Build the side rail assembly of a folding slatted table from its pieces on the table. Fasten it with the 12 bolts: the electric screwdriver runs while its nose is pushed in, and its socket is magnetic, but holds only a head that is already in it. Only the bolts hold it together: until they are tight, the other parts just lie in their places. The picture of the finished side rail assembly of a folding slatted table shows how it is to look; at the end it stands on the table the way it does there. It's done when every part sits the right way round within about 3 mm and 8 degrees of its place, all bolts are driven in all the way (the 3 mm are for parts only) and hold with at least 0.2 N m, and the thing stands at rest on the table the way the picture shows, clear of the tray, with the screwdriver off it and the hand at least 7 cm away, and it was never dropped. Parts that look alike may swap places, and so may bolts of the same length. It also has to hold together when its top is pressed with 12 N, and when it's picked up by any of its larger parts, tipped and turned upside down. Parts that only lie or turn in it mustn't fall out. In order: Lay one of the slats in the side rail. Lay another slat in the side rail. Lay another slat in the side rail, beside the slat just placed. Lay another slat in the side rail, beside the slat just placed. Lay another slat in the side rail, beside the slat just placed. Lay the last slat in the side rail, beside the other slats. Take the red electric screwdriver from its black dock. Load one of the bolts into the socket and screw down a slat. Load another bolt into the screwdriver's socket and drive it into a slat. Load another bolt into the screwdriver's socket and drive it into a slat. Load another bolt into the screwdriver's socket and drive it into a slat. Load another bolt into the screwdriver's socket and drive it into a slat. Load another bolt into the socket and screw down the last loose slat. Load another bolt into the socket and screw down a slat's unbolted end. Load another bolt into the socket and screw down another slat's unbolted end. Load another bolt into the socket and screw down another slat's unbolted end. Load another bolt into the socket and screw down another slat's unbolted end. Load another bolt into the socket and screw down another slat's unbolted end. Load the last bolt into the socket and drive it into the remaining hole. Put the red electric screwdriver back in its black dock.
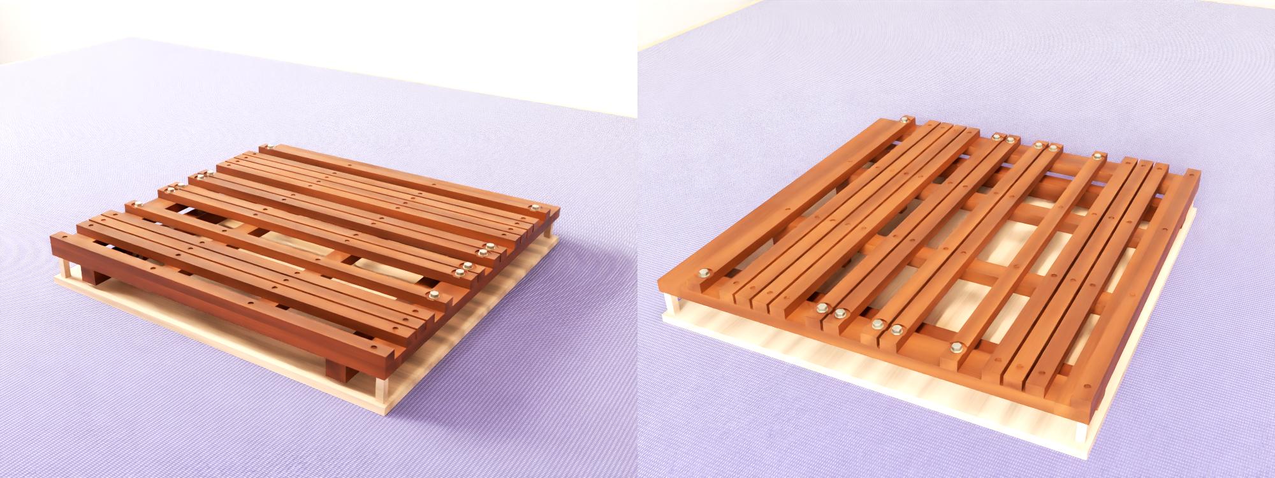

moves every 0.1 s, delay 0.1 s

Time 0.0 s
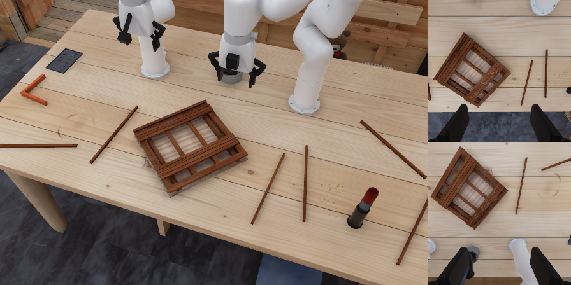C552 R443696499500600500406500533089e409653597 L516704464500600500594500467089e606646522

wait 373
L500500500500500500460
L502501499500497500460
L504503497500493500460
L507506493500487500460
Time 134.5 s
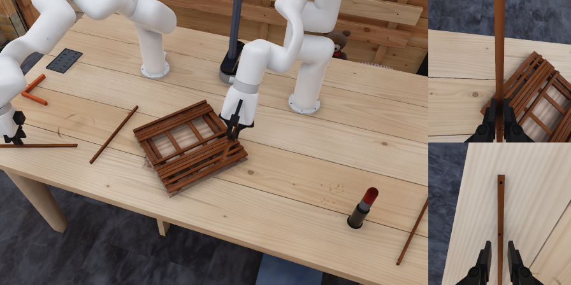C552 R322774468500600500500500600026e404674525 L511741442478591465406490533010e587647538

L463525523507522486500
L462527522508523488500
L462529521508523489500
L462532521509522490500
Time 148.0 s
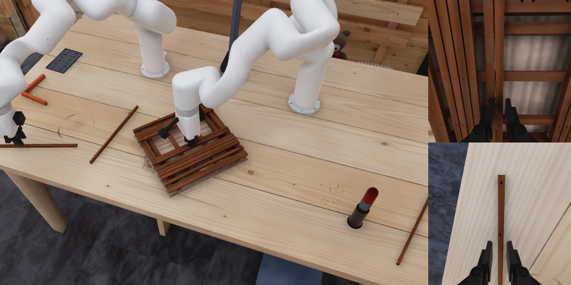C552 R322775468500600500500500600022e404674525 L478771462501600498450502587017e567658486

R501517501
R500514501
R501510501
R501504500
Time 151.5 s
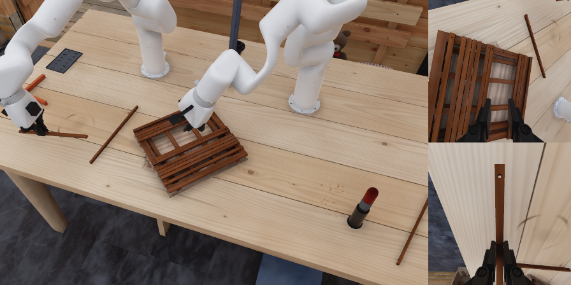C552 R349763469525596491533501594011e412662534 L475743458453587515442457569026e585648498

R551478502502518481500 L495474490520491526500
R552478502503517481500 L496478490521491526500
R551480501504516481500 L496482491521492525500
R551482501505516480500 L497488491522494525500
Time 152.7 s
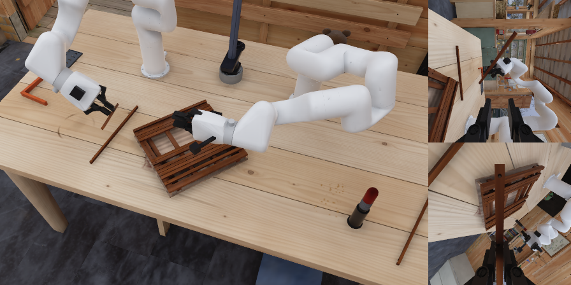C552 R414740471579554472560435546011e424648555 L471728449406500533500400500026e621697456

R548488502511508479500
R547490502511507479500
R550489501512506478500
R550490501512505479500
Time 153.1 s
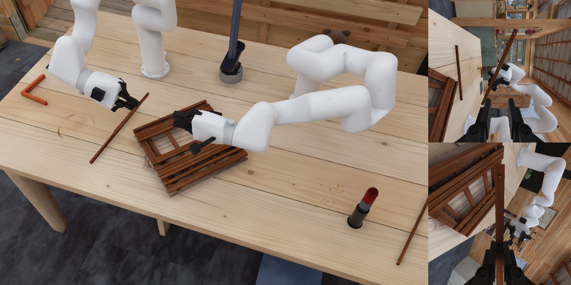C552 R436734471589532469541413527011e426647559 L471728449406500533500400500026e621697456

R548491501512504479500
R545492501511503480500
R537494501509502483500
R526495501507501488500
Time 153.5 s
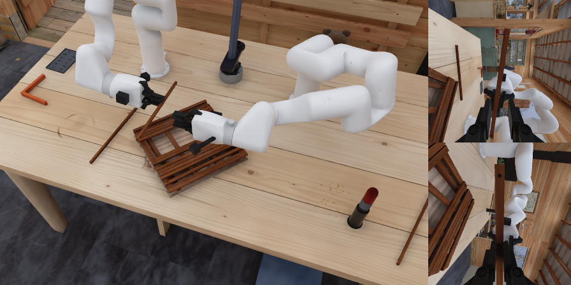C552 R457730472594510468513401507011e428647558 L471728449406500533500400500026e621697456

R518497501504501493500
R506498499502501497500
R503500500
hold
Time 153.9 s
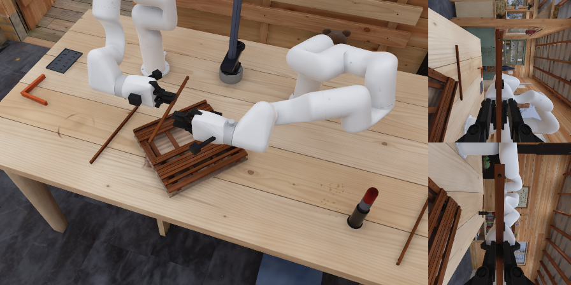C552 R465729472594501467501400500011e429647557 L471728449406500533500400500026e621697456

hold
hold
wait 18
L498500501500500501494
L493501502
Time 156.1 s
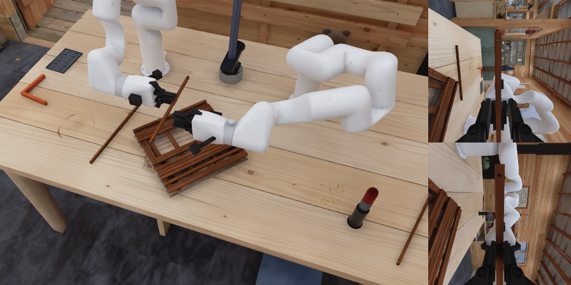C552 R465729472594501467501400500011e429647557 L471728449406500533500400500026e621697456

L489502504
L486501506500501500504
L487501505
L490500504
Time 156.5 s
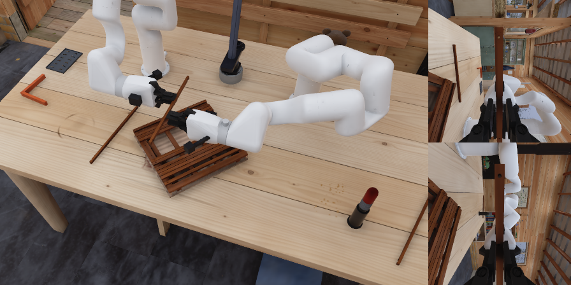C552 R465729472594501467501400500011e429647557 L466729451406500534501400500020e618699454

L495500501
L498500501
hold
hold
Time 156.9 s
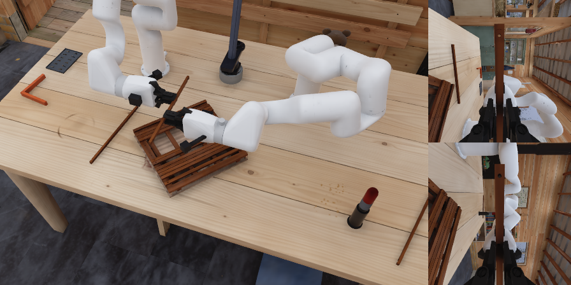C552 R465729472594501467501400500011e429647557 L464729451406500534501400500020e615700453

L500500500500500500480
hold
hold
hold
hold
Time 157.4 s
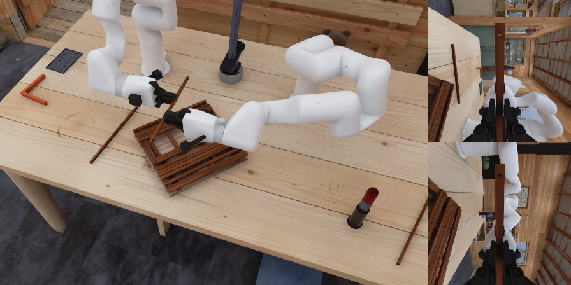C552 R465729472594501467501400500011e429647557 L464729452406500534501400500011e615700453

hold
hold
hold
hold
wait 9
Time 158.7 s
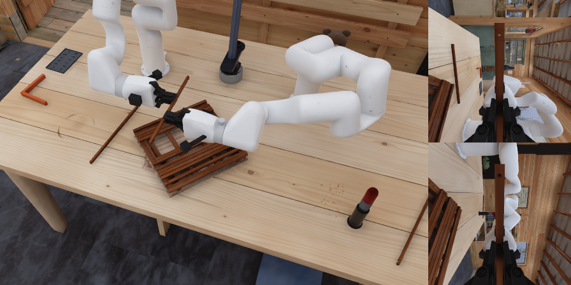C552 R465729472594501467501400500011e429647557 L464729452406500534500400500011e615700453

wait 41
R500499500500500500515
R500499500500500500513
hold
R500500500 L500500500
hold
hold
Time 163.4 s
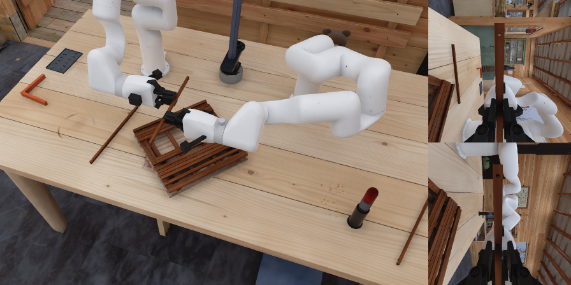C552 R465729472594501467501400500024e429647557 L464729451406500534500400500011e615700453

hold
R495500502
R488500504
R478500507
R472500510501500503500
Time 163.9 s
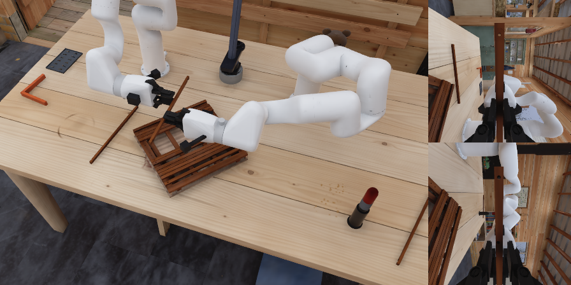C552 R463729473594501467501400500024e429647557 L464729452406500534500400500011e615700453

R469504510503500508500 L500500501498500498500
R474508508506500514505 L500500502496500496500
R476515507509500521500 L499500503491501491500
R471520507512500527500 L499502505486501485500
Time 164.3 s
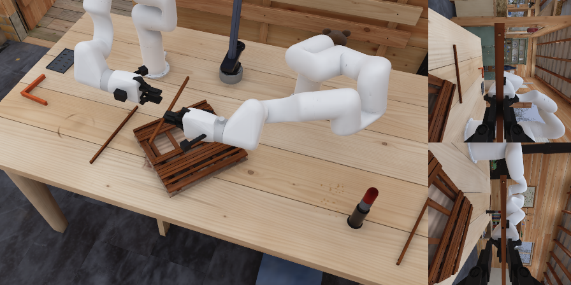C552 R451731477593513467512401495024e428646562 L464729452406503534498400503011e615698453

R468524508513500530500 L499504507481503480500
R468527509513501530496 L500509508479504477500
R468530510513501531500 L501513507479505477500
R468533511513501532500 L502517508479506476500
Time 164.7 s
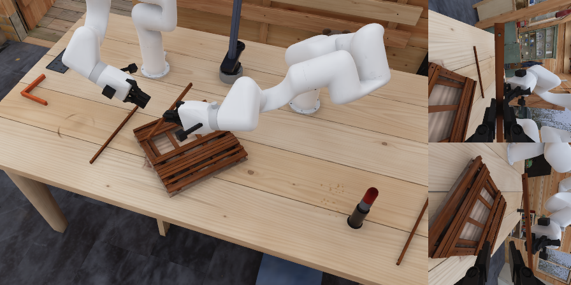C552 R438741480580554472549416478029e431645573 L464731454413536532472408528011e605671465

R468535511513502532500 L502522508479508475500
R468537512513502532500 L502524508479509475500
R468539514513502532500 L503529506480509475500
R468539514512502532500 L502532505482510475500
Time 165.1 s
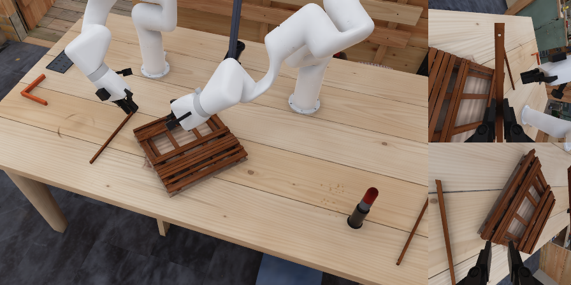C552 R424755485546587484579451464026e434645576 L464741458436573525449436557011e586653486

R473536514510501528500 L502536506483511474500
R479530511508501523500 L503539507484512474500
R487523508506501516500 L502541508486512475500
R494514505503500509500 L503540506488510477500
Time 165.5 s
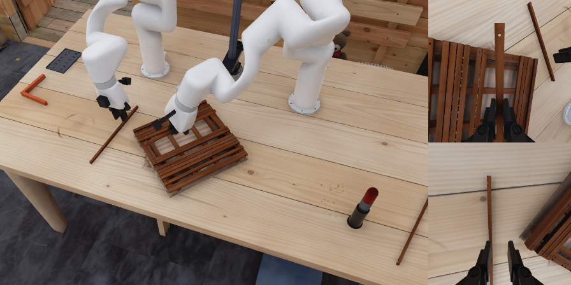C552 R411770491509600497590491457026e434645570 L465756461471595512444473578011e571654490

R498506502501500505500 L503532505491508482500
L502524504495506488500
L501513501498503494500
L501506501
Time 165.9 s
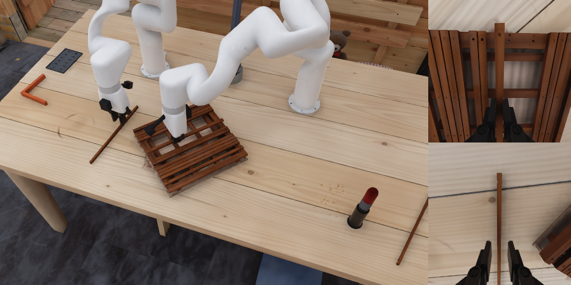C552 R410774492500600499590500457026e433645567 L466769462498600500450499587011e559661487

hold
L500501501500500500500
R500500500
hold
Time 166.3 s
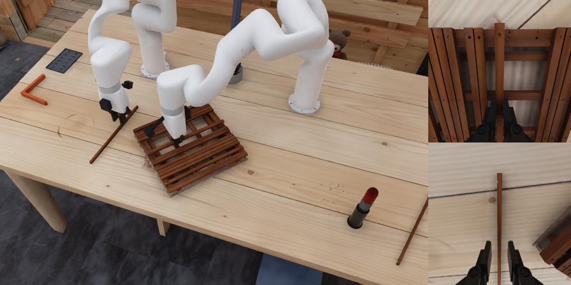C552 R410774492500600499590500457026e433645567 L466770463500600500451500587011e558661487

hold
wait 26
L500502500500500499500
L500504500499500499500
L500506500499500499500
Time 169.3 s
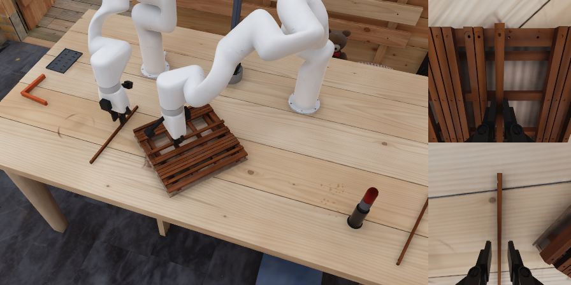C552 R410774492500600499590500457026e433645567 L466771463501600500451500587011e558662487

L499505500
L500505500
L500503500
L500503500
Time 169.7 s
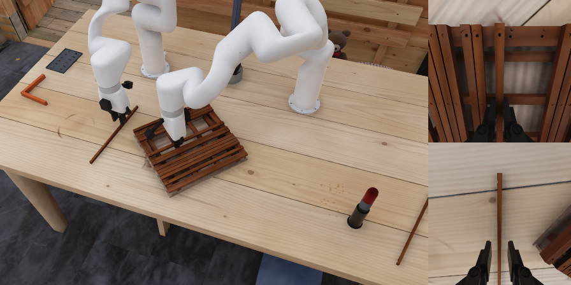C552 R410774492500600499590500457026e433645567 L466773463501600499451501587011e556662486

hold
L500501500
hold
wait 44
R500502500500500500496 L500500500500500499514
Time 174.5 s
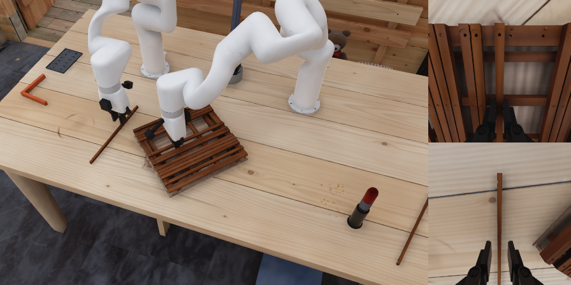C552 R410774492500600499590500457026e433645567 L466774463501600499451501587011e556663486

R499508500 L500500500500500499506
R499514499 L500501500500500500500
R499516499500501500500
R500513499
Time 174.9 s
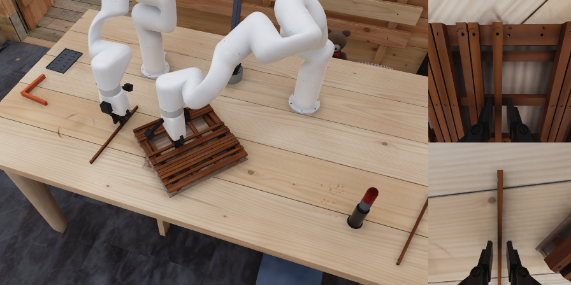C552 R409778491500600500590500457022e432645564 L466774463501600499451502587018e556663486

R500509500
R500505500
hold
R499500499
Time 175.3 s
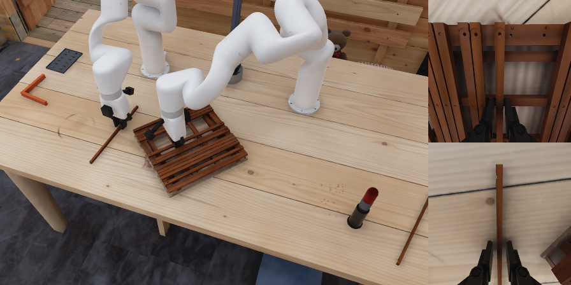C552 R409781491500600500590500456022e430646560 L466774463501600499451502587017e556663486

R499500500500500500478
hold
R500500500
hold
hold
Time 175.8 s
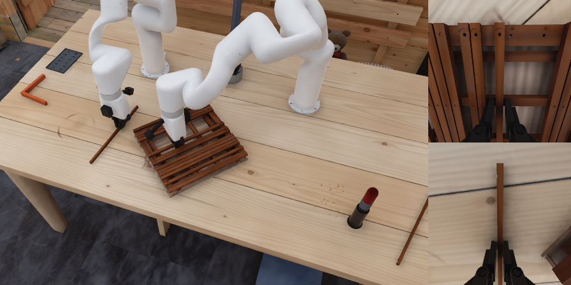C552 R409781491500600499590500456007e430646560 L466774463501600499451502587017e556663486

hold
hold
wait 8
L500499500
R500494500 L500492500
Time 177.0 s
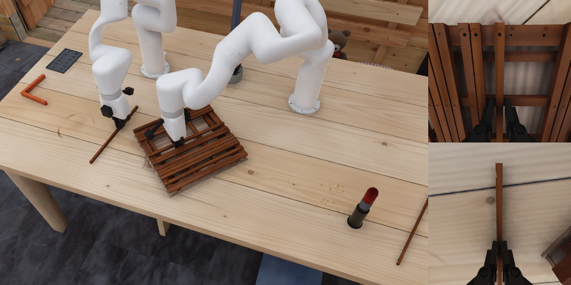C552 R409781491500600499590500456007e430646560 L466774463501600499451502587017e556663486

R501486500 L501483500
R503479497499504499500 L503477500501497502500
R507478496499508497500 L507476501502493504509
R511476492499514495500 L513470500503488508500
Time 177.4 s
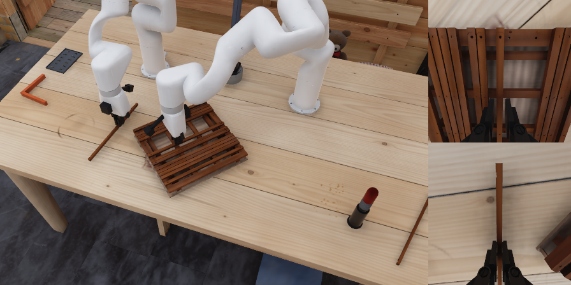C552 R410776491500600499589499454007e432645565 L467767463500600499449501586017e559660488

R516474489499521492500 L518460500505483511500
R520471485499526490500 L523455499508479512500
R523469484500529488500 L525456501510478513500
R523469484501529487500 L526457501511478513500
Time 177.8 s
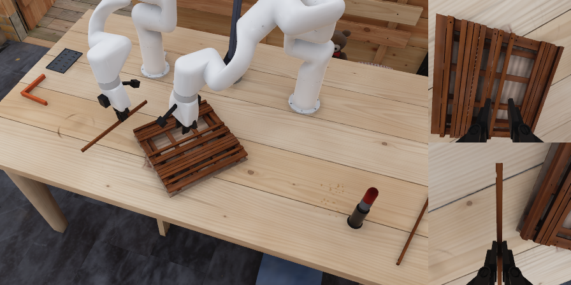C552 R415766487508600496575491434007e435645572 L473754463487599503434489574026e572650500

R523470484502530487500 L527458501512478513500
R523473484504530486500 L524464501512481511500
R522476485505529486500 L519472503511485509500
R521478486506528486500 L514482501508489506500
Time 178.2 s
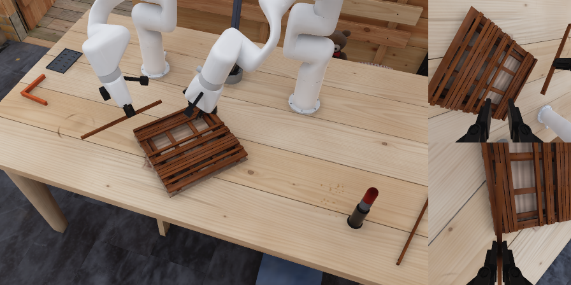C552 R426752480525596490531483406007e437645576 L485734463465593511418463543026e583645522

R522479485506528485500 L508490500505493504500
R523481484508528485500 L504496500
R523484484509527485500
R523485484510527484500
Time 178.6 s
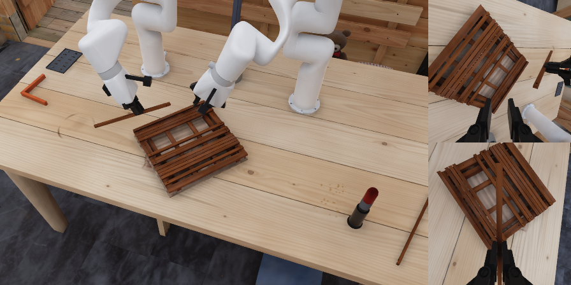C552 R436743473540590486486491401007e437645576 L489729464457589514416455530026e586645529

R522486485510526484500
R523487485512525484500
R524489486513525483500
R523491485514524483500
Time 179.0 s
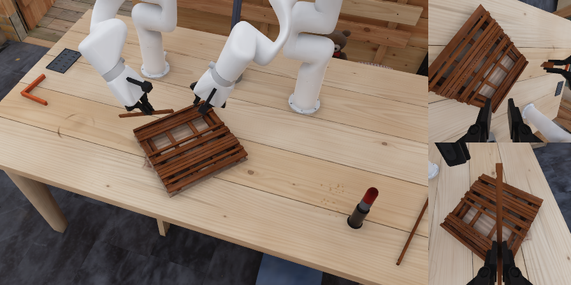C552 R446737467554582481449514415007e436645573 L489729464457589514416455531026e586645529

R523493484514523483500
R523495484515522482500
R523497484516522482500
R523501485518521482500
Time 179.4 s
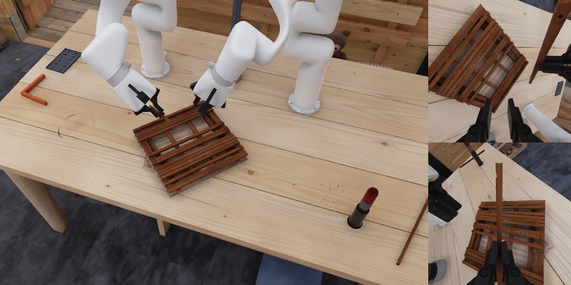C552 R456734460566571477431545443007e435645568 L489729464457589514416455531026e586645529

R523501485518519482500
R523504485518518481500
R523504484519518481500
R520505486518515483500
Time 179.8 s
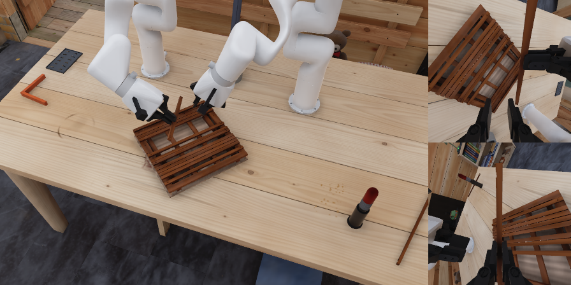C552 R466734453577559474436575481007e434646560 L489729464457589514416455531026e586645529

R517505488516513485500
R513505492511509489500
R508503495507505493500
R504502498504503496500
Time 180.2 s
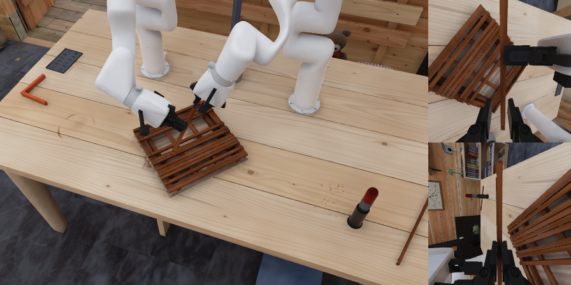C552 R474736448583548471453588511007e432648553 L489729464457589514416455531026e586645529

hold
hold
hold
hold
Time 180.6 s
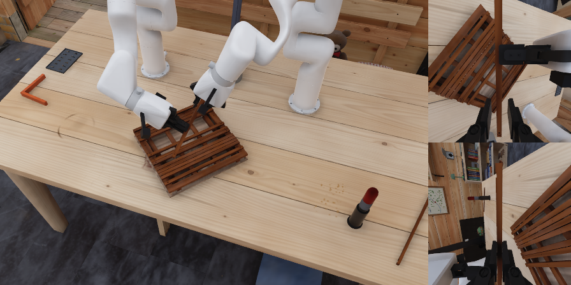C552 R475737448584546470457589515007e432648552 L489729464457589514416455531026e586645529

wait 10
L500500500500500500494
L498503500
L496508501501500500500
L494512502
L494514501
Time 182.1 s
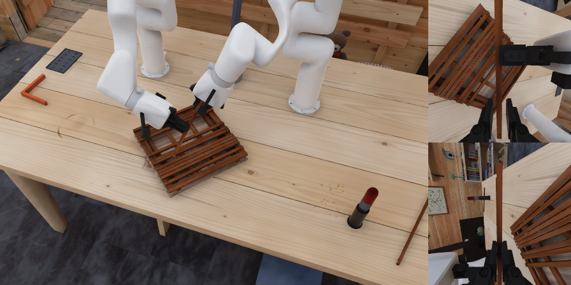C552 R475737448584546470457589515007e432648552 L488730464457589515416455530019e585645527

L494512502
L497508502
L497503501
hold
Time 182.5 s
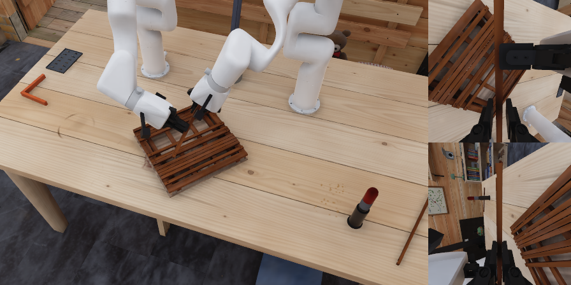C552 R475737448584546470457589515007e432648552 L486735464457589515416455530020e584645524

hold
hold
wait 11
L500500501500500500480
hold
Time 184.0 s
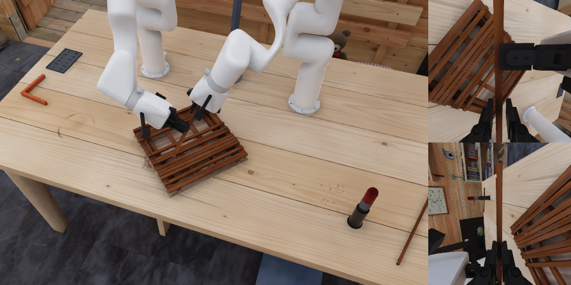C552 R475737448584546470457589515007e432648552 L485735464457589515416455530020e584645524

L500500500
hold
hold
hold
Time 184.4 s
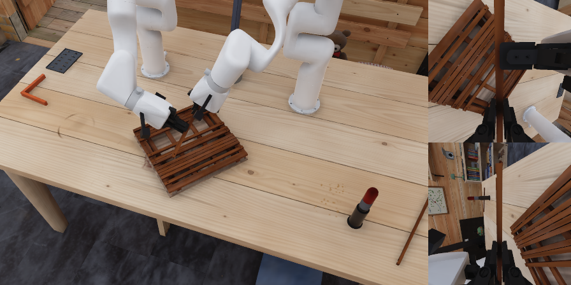C552 R475737448584546470457589515007e432648552 L486735465457589515416455530011e584645524

hold
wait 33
R500500500500500500517
hold
hold
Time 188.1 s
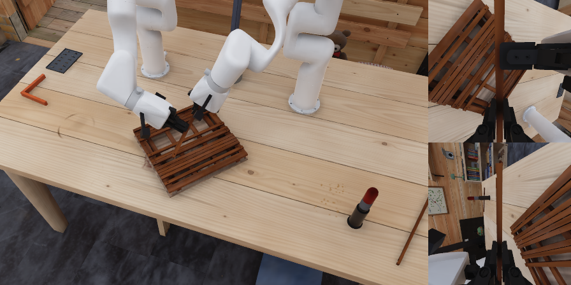C552 R475737448584546471457589515007e432648552 L486735465457589515416455530010e584645524

hold
hold
hold
hold
